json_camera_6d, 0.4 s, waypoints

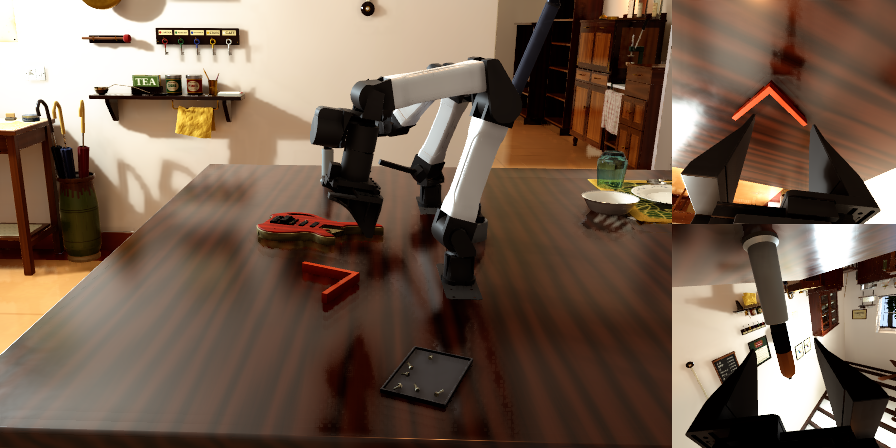R 12 -256 2161, -71 -4 70, -69 22 -69, 75. L 59 4 1305, -19 95 27, 14 29 -95, 72. Camera 1262, 1 -96 -28
{"right": {"position": [0.012, -0.256, 2.161], "rotation": [0.124, 0.975, 0.184, -0.690, 0.218, -0.690], "gripper": 0.075}, "left": {"position": [0.059, 0.004, 1.305], "rotation": [0.972, 0.141, 0.186, 0.139, 0.293, -0.946], "gripper": 0.072}}

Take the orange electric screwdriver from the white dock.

{"right": {"position": [0.007, -0.261, 2.176], "rotation": [0.098, 0.976, 0.193, -0.707, 0.205, -0.677], "gripper": 0.075}, "left": {"position": [0.059, 0.004, 1.305], "rotation": [0.973, 0.146, 0.179, 0.132, 0.286, -0.949], "gripper": 0.072}}
